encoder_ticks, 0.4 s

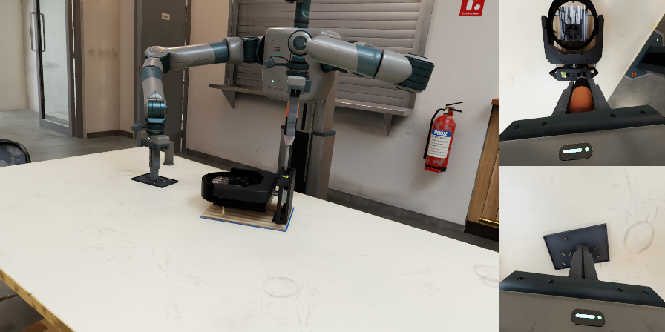R joints 80 33 -112 85 -98 62 66, 634 -225 15, 0 0 -100, -17 -98 0, 2. L joints 79 54 -73 115 -93 100 3, 545 294 272, 0 0 -100, -84 -54 0, 35. Torso joints 762. Base. Camera 1597 917 475, -78 -57 -26, -60 79 8
2953,2428,775,3019,937,2753,2795,2,2952,2658,1213,3357,994,3183,2083,35,762,0,0,2048

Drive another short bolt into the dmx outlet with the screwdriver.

2954,2428,775,3018,937,2753,2794,0,2946,2661,1212,3359,988,3175,2082,25,762,0,0,2048
